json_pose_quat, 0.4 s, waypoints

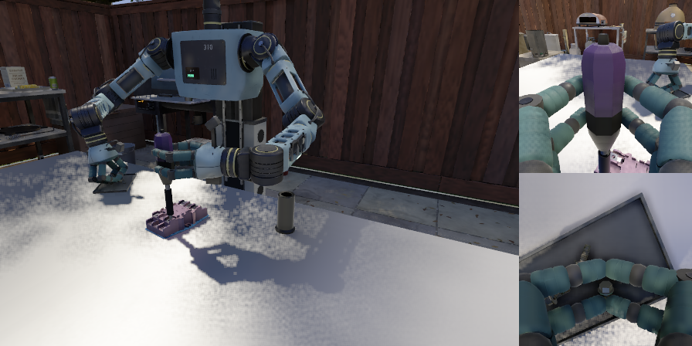R 443 -114 2, -6 26 -96, 98 22 0, 0, tips 19 -6 109, 19 6 109, -19 7 108, -19 -6 108. L 555 249 180, 30 -95 -1, -95 -30 -1, 27, tips 19 20 130, 19 -23 131, -19 -23 131, -19 20 130. Base. Camera 998 734 375, -82 -47 -34, -50 87 1
{"right": {"position": [0.443, -0.114, 0.002], "rotation": [0.103, -0.618, -0.775, -0.084], "gripper": 0.000, "thumb": [0.019, -0.006, 0.109], "index": [0.019, 0.006, 0.109], "middle": [-0.019, 0.007, 0.108], "ring": [-0.019, -0.006, 0.108]}, "left": {"position": [0.555, 0.249, 0.180], "rotation": [0.413, 0.572, -0.422, 0.570], "gripper": 0.027, "thumb": [0.019, 0.020, 0.130], "index": [0.019, -0.023, 0.131], "middle": [-0.019, -0.023, 0.131], "ring": [-0.019, 0.020, 0.130]}, "base": [0.000, 0.000, 0.000]}

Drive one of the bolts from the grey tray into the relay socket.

{"right": {"position": [0.443, -0.114, 0.001], "rotation": [0.104, -0.618, -0.774, -0.085], "thumb": [0.019, -0.003, 0.107], "index": [0.019, 0.003, 0.106], "middle": [-0.019, 0.004, 0.107], "ring": [-0.019, -0.003, 0.107]}, "left": {"position": [0.554, 0.250, 0.173], "gripper": 0.012, "thumb": [0.019, -0.003, 0.121], "index": [0.018, 0.015, 0.110], "middle": [-0.019, 0.016, 0.109], "ring": [-0.019, -0.018, 0.107]}}
